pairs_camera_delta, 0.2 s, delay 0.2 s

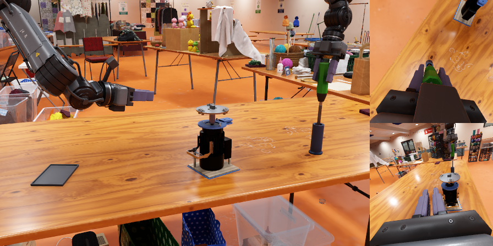R -110 -81 1047, 77 -2 64, 63 22 -75, 12. L 462 -151 1203, -24 97 3, -70 -19 68, 37. Base. Camera 1236, -1 -96 -29

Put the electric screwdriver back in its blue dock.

R: position x=+0 y=+0 z=+0 | L: position x=-1 y=+58 z=+19 rotation rx=+0.1 ry=+0.0 rz=-0.2 grip=-37 | base forward=+0 left=+0 turn_left=+0.0
